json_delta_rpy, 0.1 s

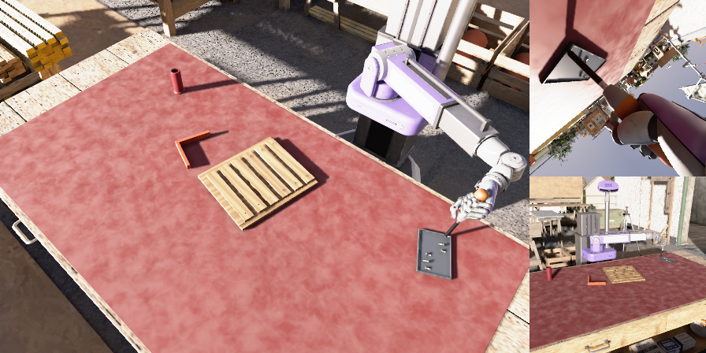R 564 475 160, 69 -72 4, 71 67 -23, 0, tips 36 65 102, 19 31 74, 5 29 74, -8 26 69, -20 27 69. Base. Camera 1391 502 1092, -48 -41 -77, -64 77 0

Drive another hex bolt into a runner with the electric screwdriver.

{"arm": {"position": {"x": 1.5, "y": -0.5, "z": 0.0}, "little": {"little_x": 1.9, "little_y": 0.9, "little_z": -0.1}}}
